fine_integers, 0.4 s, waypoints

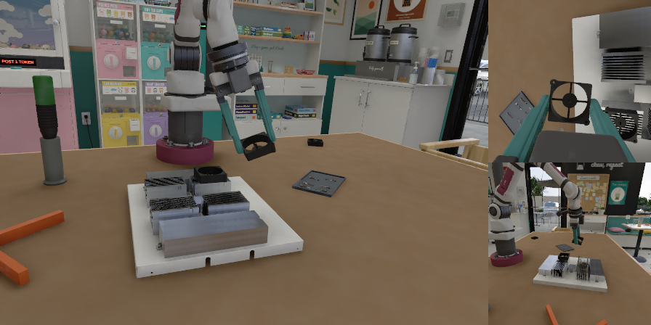R 416 10 150, 11 33 -94, -22 -91 -35, 52. Camera 949 -277 298, -85 43 -30, 43 90 5
41627,1015,14989,-27738,3311,-1017,5188

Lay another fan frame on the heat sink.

43400,-11371,12742,-30374,1926,-3599,4237
